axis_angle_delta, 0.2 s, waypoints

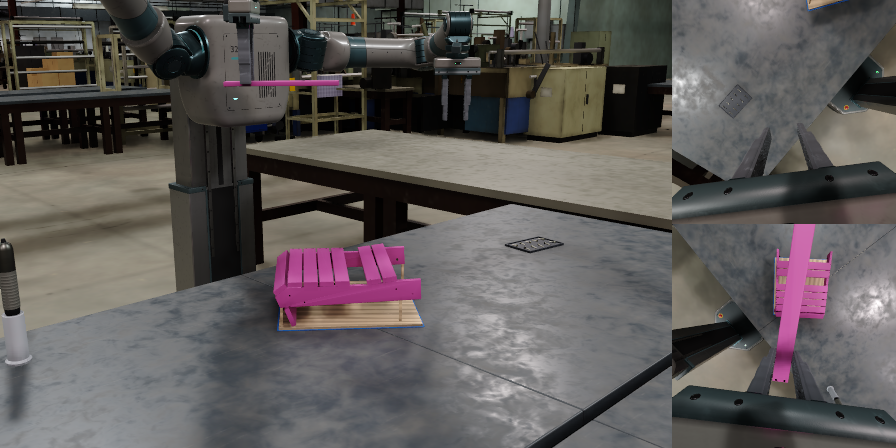R 435 -238 513, -1 0 -100, 70 -71 -1, 29. L 455 479 378, 0 0 -100, -70 -71 0, 48. Base. Camera 1766 -1172 582, -72 65 -24, 67 74 -1

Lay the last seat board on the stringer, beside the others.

right position: 1.2 1.4 -1.1; rotation: -0.03 0.04 -1.00 1.2; gripper: 0.0
left position: 0.0 0.0 0.0
base: 0.0 0.0 0.0
